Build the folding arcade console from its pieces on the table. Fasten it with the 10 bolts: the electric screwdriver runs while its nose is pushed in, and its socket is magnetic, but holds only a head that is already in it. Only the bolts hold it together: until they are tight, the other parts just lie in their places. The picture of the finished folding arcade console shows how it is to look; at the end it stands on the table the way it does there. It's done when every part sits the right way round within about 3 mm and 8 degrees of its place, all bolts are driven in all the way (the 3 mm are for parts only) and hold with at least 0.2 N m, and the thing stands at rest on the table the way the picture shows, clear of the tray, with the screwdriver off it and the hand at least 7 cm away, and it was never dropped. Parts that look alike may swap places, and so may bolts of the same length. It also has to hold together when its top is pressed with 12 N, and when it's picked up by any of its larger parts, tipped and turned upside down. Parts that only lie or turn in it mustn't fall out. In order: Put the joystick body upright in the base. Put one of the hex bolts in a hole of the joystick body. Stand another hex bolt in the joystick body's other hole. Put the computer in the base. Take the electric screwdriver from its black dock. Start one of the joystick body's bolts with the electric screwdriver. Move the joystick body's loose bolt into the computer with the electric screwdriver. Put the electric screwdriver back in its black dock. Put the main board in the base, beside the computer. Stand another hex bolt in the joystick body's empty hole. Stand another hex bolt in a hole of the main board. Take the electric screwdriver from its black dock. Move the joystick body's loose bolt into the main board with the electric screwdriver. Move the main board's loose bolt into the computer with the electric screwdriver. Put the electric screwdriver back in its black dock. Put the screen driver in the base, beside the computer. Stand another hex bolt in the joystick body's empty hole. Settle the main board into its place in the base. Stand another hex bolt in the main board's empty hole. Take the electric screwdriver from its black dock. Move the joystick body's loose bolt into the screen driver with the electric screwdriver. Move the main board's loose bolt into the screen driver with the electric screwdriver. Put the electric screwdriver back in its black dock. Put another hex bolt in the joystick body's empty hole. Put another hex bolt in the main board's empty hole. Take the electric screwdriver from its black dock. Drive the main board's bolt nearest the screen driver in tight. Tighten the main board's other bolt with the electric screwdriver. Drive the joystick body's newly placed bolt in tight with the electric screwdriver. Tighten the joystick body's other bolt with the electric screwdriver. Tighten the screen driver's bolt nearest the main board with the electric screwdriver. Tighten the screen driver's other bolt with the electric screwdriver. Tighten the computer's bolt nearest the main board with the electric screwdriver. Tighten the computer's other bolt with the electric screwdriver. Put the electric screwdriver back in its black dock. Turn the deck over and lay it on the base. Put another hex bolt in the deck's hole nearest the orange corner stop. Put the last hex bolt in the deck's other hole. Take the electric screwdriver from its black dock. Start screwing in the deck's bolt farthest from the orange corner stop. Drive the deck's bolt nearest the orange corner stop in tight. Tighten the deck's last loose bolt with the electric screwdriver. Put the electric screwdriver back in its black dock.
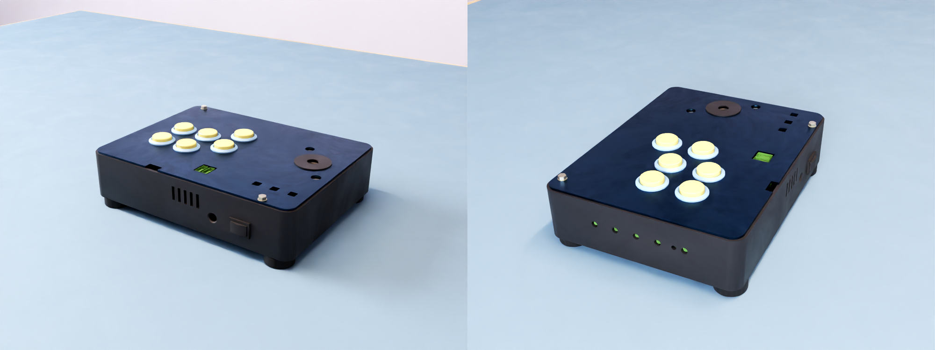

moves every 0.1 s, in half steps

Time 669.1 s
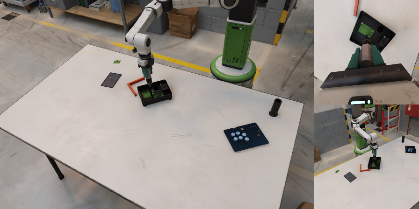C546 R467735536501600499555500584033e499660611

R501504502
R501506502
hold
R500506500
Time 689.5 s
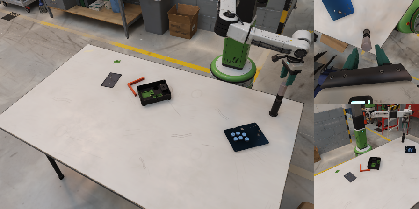C546 R647719488500600500488500599050e569648512

R501488502
hold
hold
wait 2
B500498500
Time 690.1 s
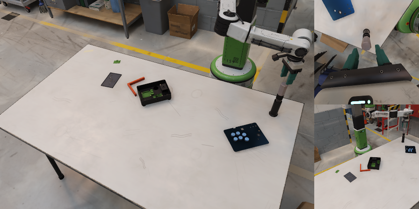C546 R647718488500600500488500599050e569647512

B501492500
R498498501 B503483500
B504475500
B505467500
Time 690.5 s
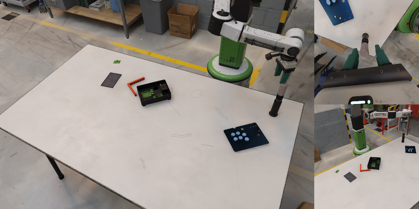C546 R638718491500600500488500599050e562647515

B507459500
B508452500
B508446500
B509441501
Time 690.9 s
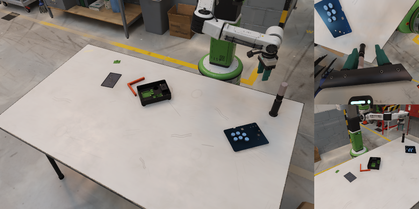C546 R617718499500600500488500599050e542647522

B510437501
B510434500
B511433500
B511433500
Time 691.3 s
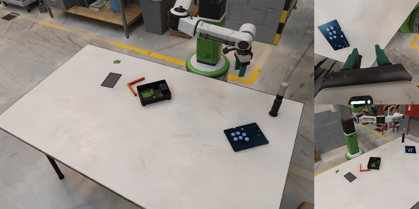C546 R589718509500600500488500599050e515647532

B510434500
B510436500
B510439500
B509444500
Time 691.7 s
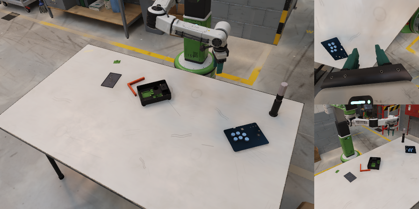C546 R563718518500600500488500599050e488647542

B508449500
B507456500
B505464500
B504471500
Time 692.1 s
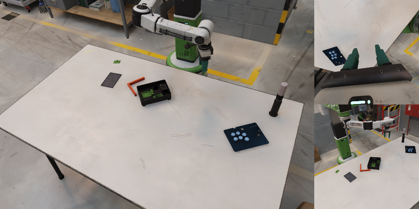C546 R546718525500600500488500599050e469647548

B503480500
B502489500
hold
hold
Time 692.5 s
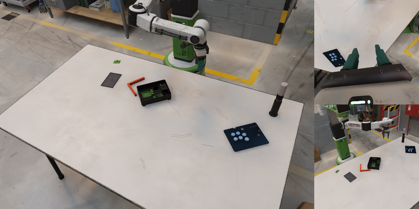C546 R542718526500600500488500599050e464647550

hold
hold
hold
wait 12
R500500500500500500476
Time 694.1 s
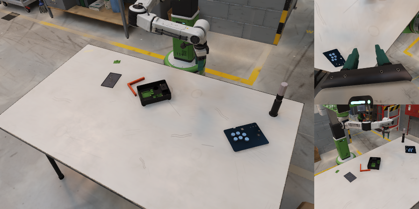C546 R542718526500600500488500599050e464647550

R490498503500498500500
R473498505500494500500
R447496507500490500500
R422494510500486500500
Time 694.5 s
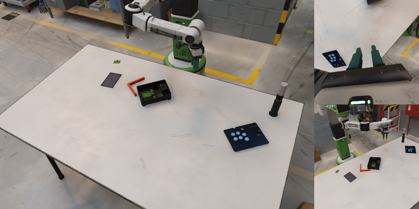C546 R534717527500600500483500598026e458647552

R404492515500482500500
R395492515500480500500
R393492514500480500500
R392494517500480500500
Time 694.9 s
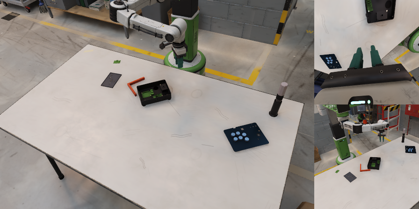C546 R512716530501600499468501595026e439645561

R392498521501478502500
R394504525501478502500
R397508532502478499500
R400510542502478499500
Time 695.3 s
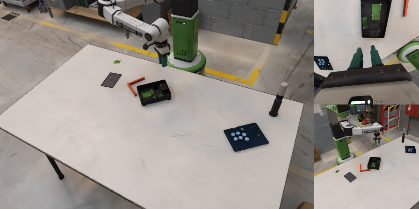C546 R489717536501600500453501588026e420644575

R405514548501478502500
R411518554501478502500
R414524561501478502500
R416528569500478500500e442516599
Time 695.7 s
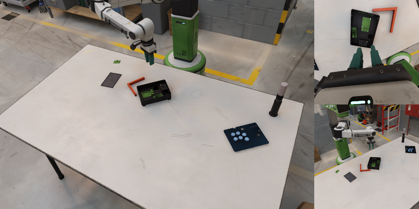C546 R470722549500600500439500579026e406645594

R424532575500478500500
R430534578500478500500
R435536580501478502500
R437538579500480500500
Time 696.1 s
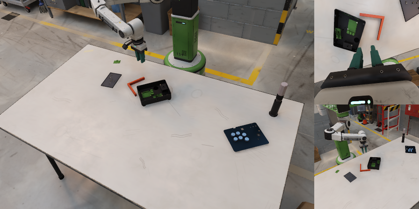C546 R455729565500600500427500568026e397648616

R440538580500480500500
R442538581500480500500
R442538581501478502500
R440540580503478501500
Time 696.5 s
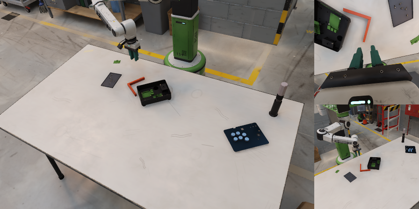C546 R442738582500600500417500556026e393650640

R440540580502480499500
R438540581500480500500
R441540582500480500500
R442542581500480500500
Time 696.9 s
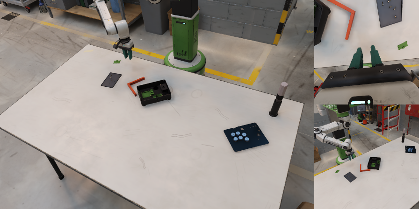C546 R429747600501600500410501543026e396649663

R442540581500480500500
R440538580501480502500
R440540580501480502500
R442542581500478500500
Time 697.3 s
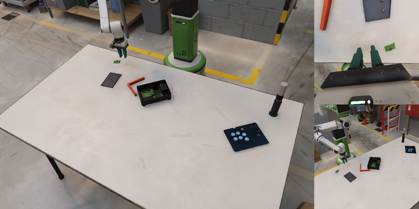C546 R416756617500600500404500529026e402648680

R441540582500478500500
R440538580500480500500e540514570
R443538578500480500500e542528570
R449536575500482500500e546540569
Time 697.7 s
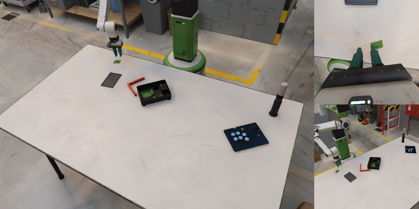C546 R404764634500600500401500514026e410650694

R455532566500484500500e541538555
R465532554500486500500
R476528537501490502500
R488522520e513524513
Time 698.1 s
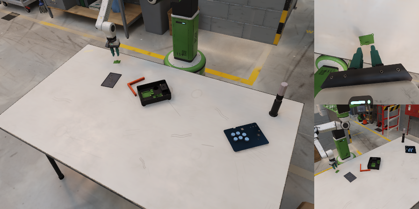C546 R397771644500600500400500505026e417656702

R497518508500498500500
hold
hold
hold
hold
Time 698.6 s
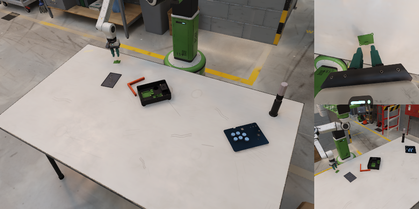C546 R397772645500600500400500505026e418660704

hold
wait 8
R500506500500500500492
R500518500
R500530500e503530501
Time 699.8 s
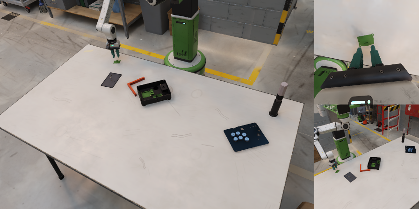C546 R397775645501600500400501505026e417661703

R500540500e511550508
R498540501e513552507
R500532500
R500516500
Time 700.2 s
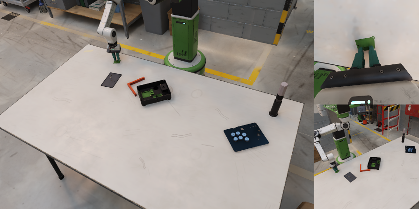C546 R397782645501600500400501505018e419670704

hold
hold
hold
hold
R500500500498500501494
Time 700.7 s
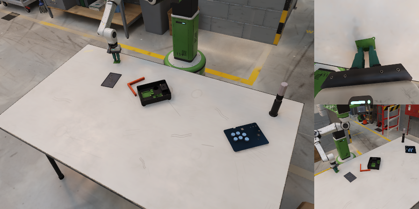C546 R397783645500600500400500505018e419671704

hold
hold
R500500500500500500494
R500500500500500500496
hold
R500500500500500500496
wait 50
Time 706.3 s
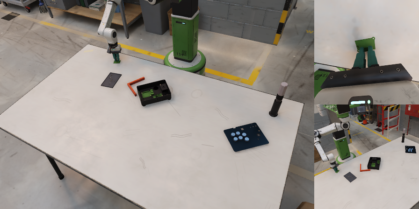C546 R397783645500600499400500505012e419671704

R500496500
R500482500
R504466496502500499500
R515456477502498499500
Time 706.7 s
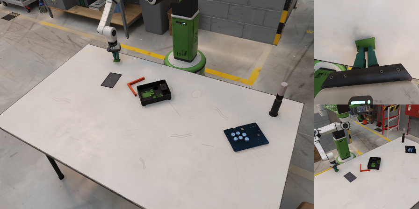C546 R398778644500600500400500505012e419668705

R526458458500496500500
R536472439500494500500
R544484424500494500500
R550490414500492500500
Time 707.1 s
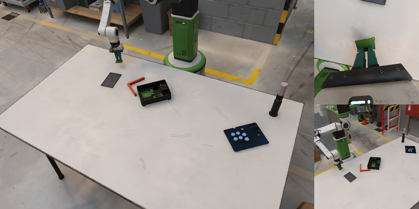C546 R406773630500600500400500500012e414666699

R554492412500492500500e461528441
R555492409500492500500
R552492408500492500500
R550492408500492500500
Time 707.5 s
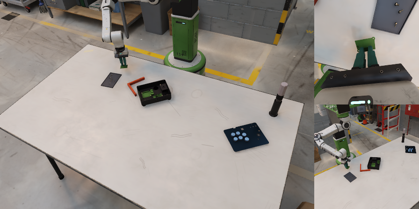C546 R417771610500600500400500494012e405672684

R550492409499492498500
R552492408500492500500
R553492410500492500500
R554492412498492501500e482534404
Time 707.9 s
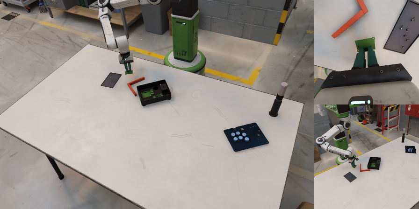C546 R428769591500600500401500488012e398678663

R553490415497492499500
R554490412499492498500
R553492410500492500500
R555496409500492500500
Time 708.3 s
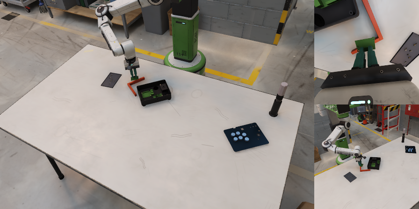C546 R440768572501600500402501482012e397684641

R552494408498494501500
R552492408498494501500e521522395
R551492407498492501500
R552494408500492500500
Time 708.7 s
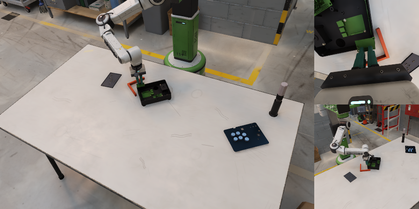C546 R451766552500600500403500477012e401688618

R551494411500492500500
R547492420498492501500
R539492431497494499500
R533496441497496499500
